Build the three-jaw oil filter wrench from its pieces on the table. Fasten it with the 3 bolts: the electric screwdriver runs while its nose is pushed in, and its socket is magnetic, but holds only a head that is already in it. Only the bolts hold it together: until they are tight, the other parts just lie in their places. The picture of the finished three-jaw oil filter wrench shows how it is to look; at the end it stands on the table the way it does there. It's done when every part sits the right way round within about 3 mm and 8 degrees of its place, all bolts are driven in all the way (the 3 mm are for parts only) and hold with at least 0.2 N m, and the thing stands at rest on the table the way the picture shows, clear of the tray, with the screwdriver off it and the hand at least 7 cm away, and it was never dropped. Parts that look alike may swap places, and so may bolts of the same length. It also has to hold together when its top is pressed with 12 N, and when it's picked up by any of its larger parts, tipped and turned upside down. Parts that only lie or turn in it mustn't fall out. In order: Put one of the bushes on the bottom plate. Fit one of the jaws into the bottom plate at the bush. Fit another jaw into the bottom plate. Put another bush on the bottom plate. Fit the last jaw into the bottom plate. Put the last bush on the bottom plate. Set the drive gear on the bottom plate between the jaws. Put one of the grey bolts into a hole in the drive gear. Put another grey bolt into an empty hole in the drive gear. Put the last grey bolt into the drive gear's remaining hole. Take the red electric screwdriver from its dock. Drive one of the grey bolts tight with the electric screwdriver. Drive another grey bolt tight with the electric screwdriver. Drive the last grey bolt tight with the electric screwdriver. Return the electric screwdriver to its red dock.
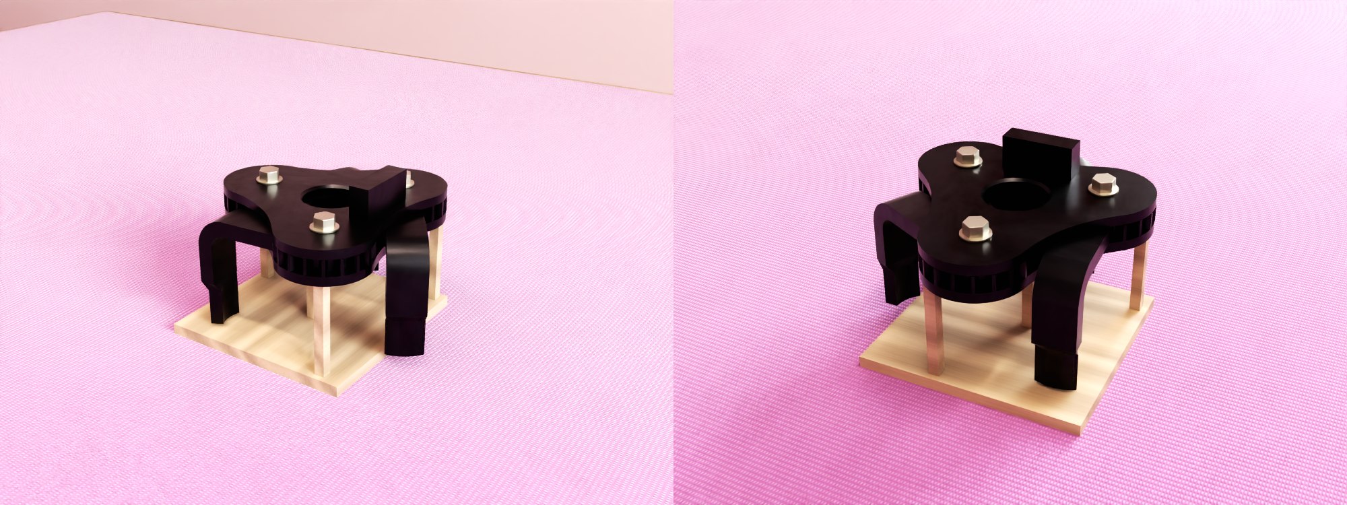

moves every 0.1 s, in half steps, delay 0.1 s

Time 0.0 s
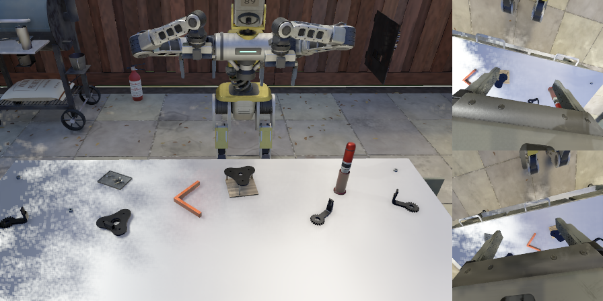C535 R475642578500600500600500501110e416619605 L552645567500600500600500502110e617607593

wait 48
R497500501 L496500499 B500500492
R488500508500504500500 L486500497500504500500 B500500478
R475500516500508500500 L470500495500508500500 B500500467
R473500515500508500500e481498527 L470500495500508500500 B500500469
R492500505 L490500498 B501500483
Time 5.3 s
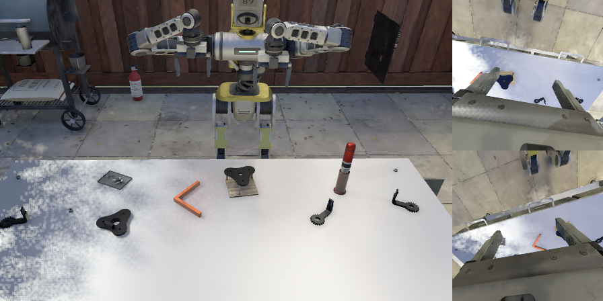C535 R465642584499600500600500490110e409620618 L541645565500600500600500491110e606607585

R516500491500496500500 L519500501500496500500 B509500497
R526500482500492500500 L533500502500492500500 B523500502
R521502480502494501500 L524502499500492500500 B535500501
L508502497 B540500500
R501500496500498500500 L503500499 B533500500
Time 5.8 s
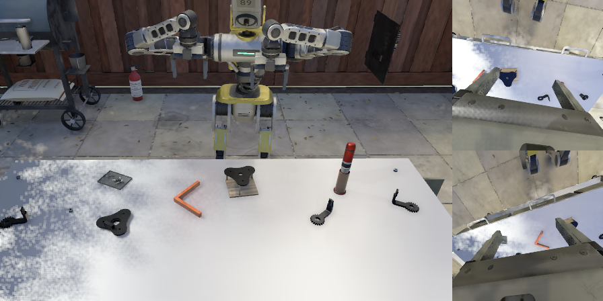C535 R467642572499600500600501492110e410619602 L542645554500600500600500493110e609607572

B518500500
R498498506498500499500 L498498506 B504500493
R488498515498504499500 L487498506500504500500 B498500479
R478500519500508500500 L472500500500508500500 B498500468
R476500517500508500500 L470500495500508500500 B499500469
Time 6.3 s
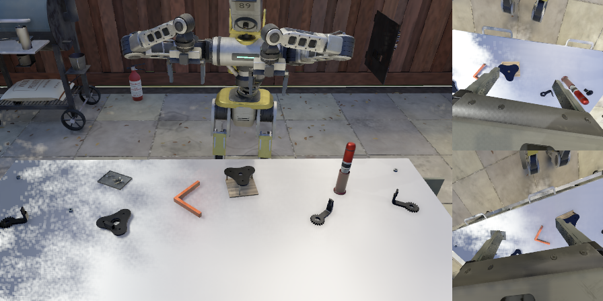C535 R462642569499600499599500486110e406619606 L536645547500600500599500487110e601607563

R492500505 L488500498 B500500482
R512498492500496500500 L514500501500496500500
R522500481500492500500 L530500499499492502500
R520500482500494500500 L526500499500494500500
R510500491500496500500 L512500502500496500500
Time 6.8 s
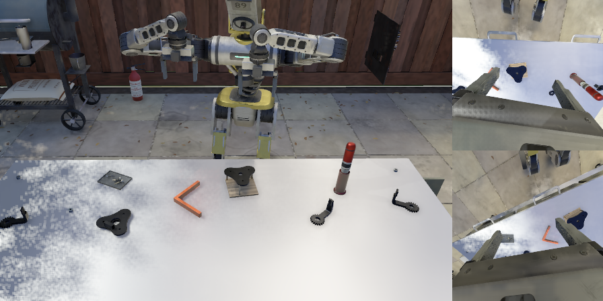C535 R459642571500600499598500483110e406619608 L533645546500600500599500483110e601607561

hold
hold
hold
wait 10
L504502500500498500460
L513506499500492500460
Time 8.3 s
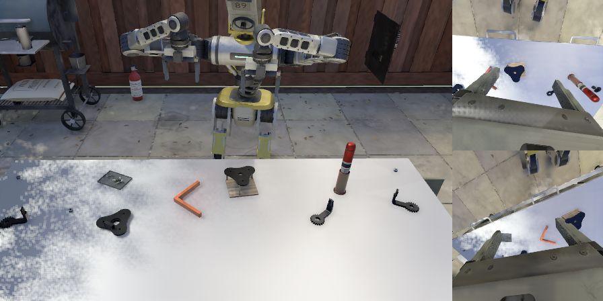C535 R460642571500600499599500484110e406619607 L533645547500600500599500485110e602608561

L529514498498482499460
L551524496497466501460
L572534496497454501464
L585544497496446500500
L589548496496440500500
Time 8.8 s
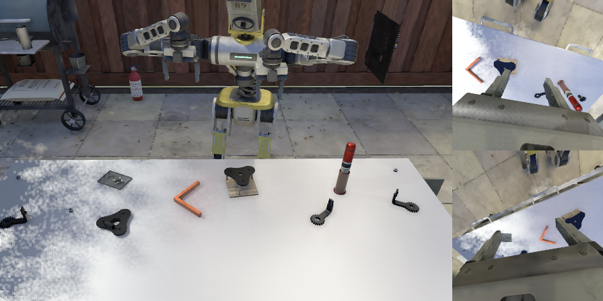C535 R460642571500600499599500484110e406619607 L547651546500600498599500514044e617613566

L592550495495438502500e581530551
L594548496495440502500
L593546498497440503500
L592548495497440503500
L593548493496440505500
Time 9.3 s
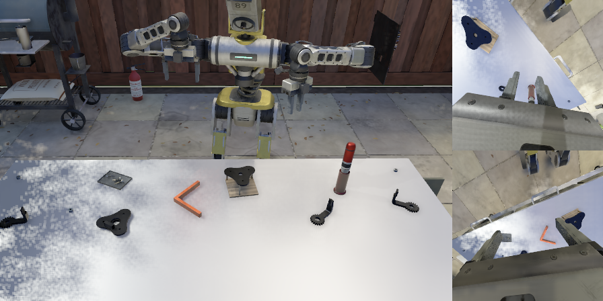C535 R460642571500600499599500484110e406619607 L572665545500600494575504567034e637623582

L593548493496440505500
L593546493494440504500
L594546491494440504500
L595548494495440507500
L594548496495440507500
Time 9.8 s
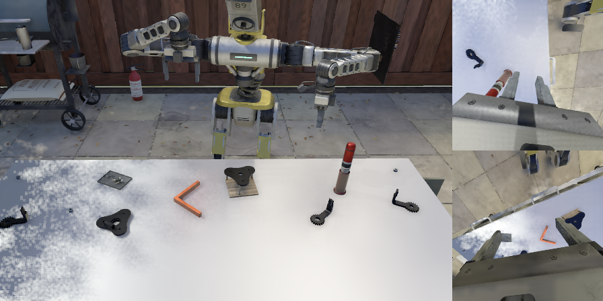C535 R459642571500600499599500484110e406619607 L598678543500599489525511596034e649633602

L593548498495440507500
L594548496495440507500
L595546492495440509500
L594544491495442509500
L592546491495442509500e504514534
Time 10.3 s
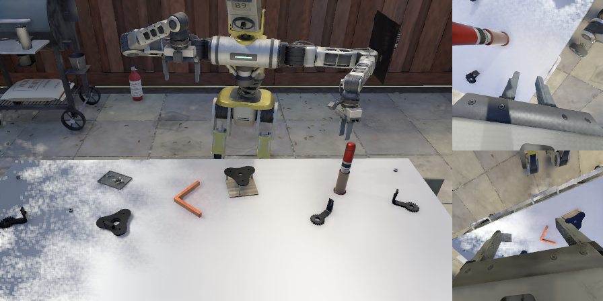C535 R460642571500600499599500484110e406619607 L624691541500599484468515593034e653638617

L591546492495440509500
L591546497496440511500
L593546498496440511500
L596548497494442510500
L597550495493442512500
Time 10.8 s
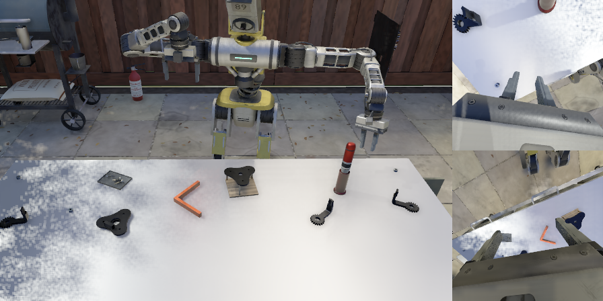C535 R460642571500600499599500484110e406620607 L650705540500598480421512560034e653639622

L596548497495440513500
L591546497495442513500
L581542495496448511500
L569534495496456509500
L549524495495468507500
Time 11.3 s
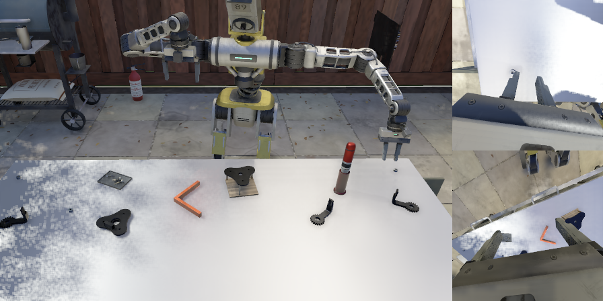C535 R460642571500600499599500484110e406620607 L674717539500597476401503511034e652639616

L529514496497482503500
L511504498499492502500
L503500499
hold
L500500500
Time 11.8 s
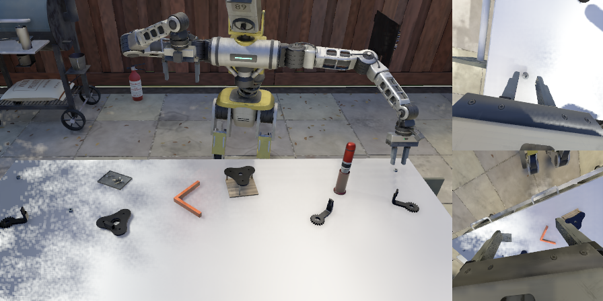C535 R460642571500600499599500484110e406620607 L680720539500597474400500498034e652639613

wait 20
L500502500
L503510499
L506520496
L508528495
L508532495
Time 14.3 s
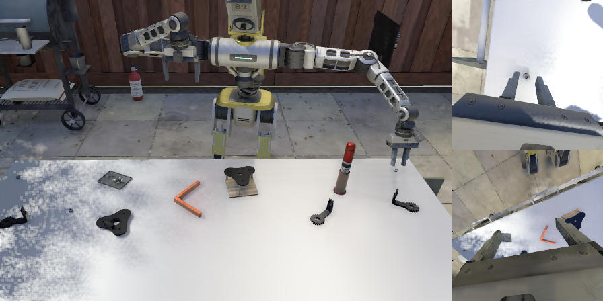C535 R460642571500600499599500484110e406620607 L681723538500597475400500498034e651640610

L505528498
L502522501
L499512502
hold
hold
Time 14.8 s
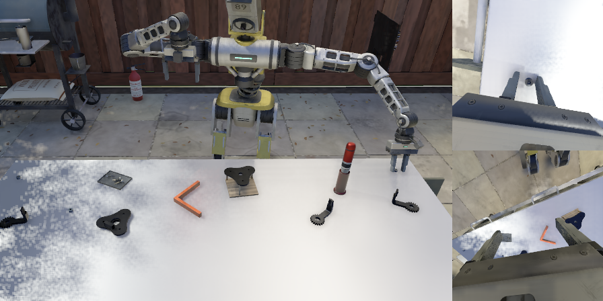C535 R460642571500600499599500484110e406620607 L681728538500597474400500498034e651641607

hold
L500500500500500500466
hold
hold
hold
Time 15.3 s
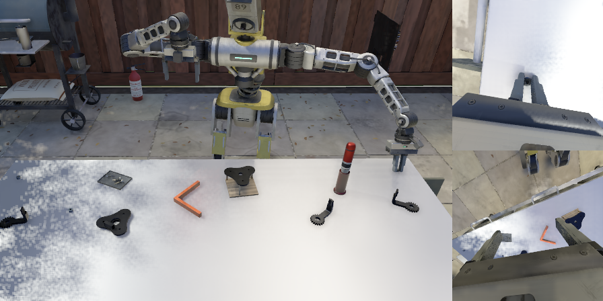C535 R460642571500600499599500484110e406620607 L682728538500597474400500498015e651641607

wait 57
L500498500
L500488500
L496472499
L486450497500502500500
L475434497
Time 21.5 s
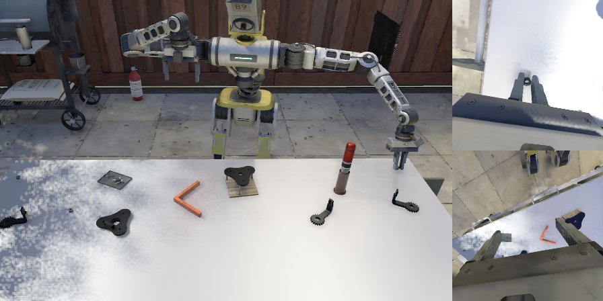C535 R460642571500600499599500484110e406620607 L680722537500597474400500499015e652640611

L452430496500504500500
L429438494502506501500
L413450492502506501500
L403462490499506502500
L400470491499508502500
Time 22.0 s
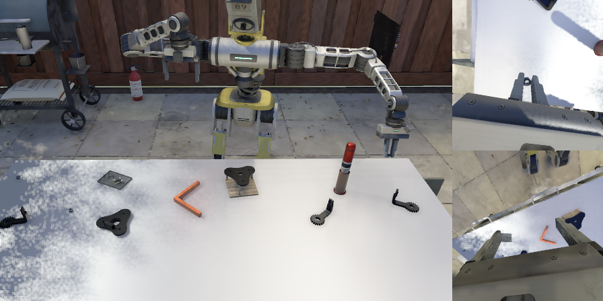C535 R460642571500600499599500484110e406620607 L661707536499597474400500503015e653638620

L400476491502508501500
L399482489502506501500
L399488489502506501500
L400492487499508502500
L398496486499508502500
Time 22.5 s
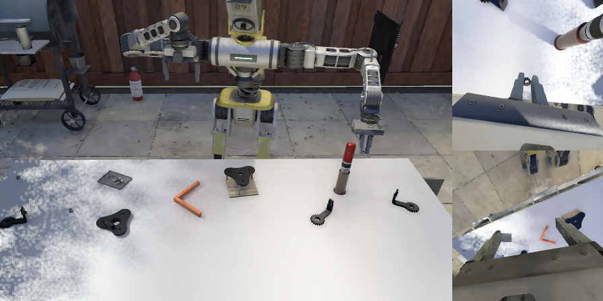C535 R460642571500600499599500484110e406620607 L633702533498597475401500510015e652638615

L395498489500508500500
L396500492500508500500
L398500492500508500500
L399500491500508500500e481496439
L397498490501508503500
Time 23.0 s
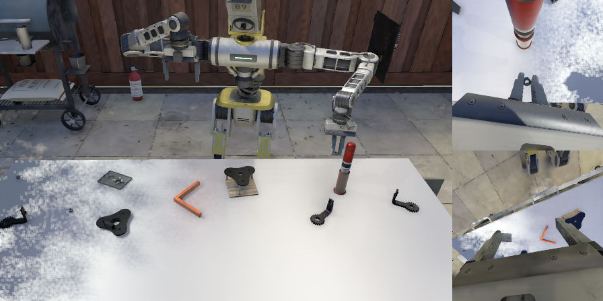C535 R460642571500600499599500484110e406619607 L605702530496597475402501517015e649638601

L397498490501506503500e469494430
Re503506499 L397502490500506500500
L397504490500508500500e457496423
L397502488500508500500
L398496486497508501500
